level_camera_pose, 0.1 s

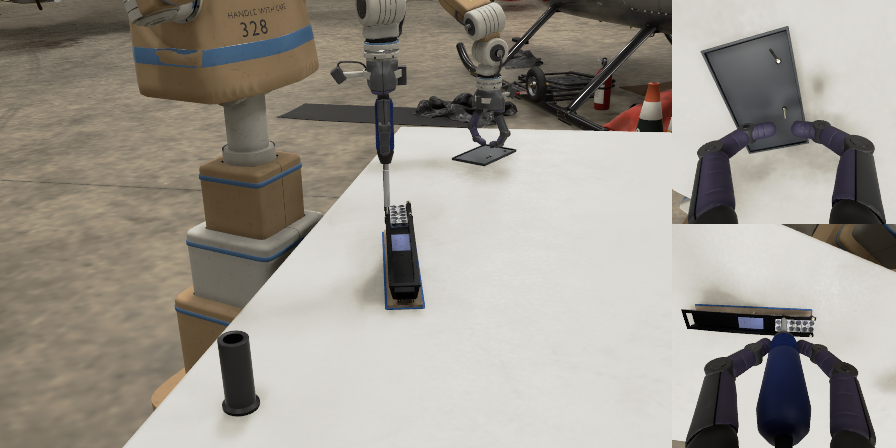R 65 357 1273, 0 100 0, 4 0 100, 26, tips 0 -22 146, 0 21 146. L 345 527 1790, 0 100 1, 59 1 -81, 15, tips 0 16 129, 0 -16 131. Base. Camera 558, -2 37 93, 100 6 0
R516589568500600500504500600026t500500500i500500500 L586632697500600501559501419015t500500500i500500500 B500500500

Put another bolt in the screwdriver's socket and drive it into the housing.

R516589568500600500504500600011t500517493i500477490 Li500501500
